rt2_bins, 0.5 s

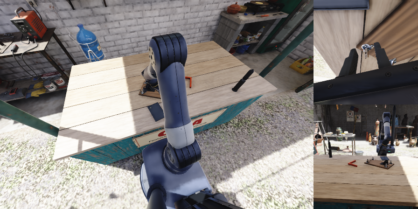R 497 -73 850, -7 -42 -91, 90 35 -24, 36. Base. Camera 9 131 1469, 54 -18 -82, -31 -95 0

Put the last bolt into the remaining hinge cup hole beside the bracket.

0 122 143 128 123 159 194 171 128 128 128
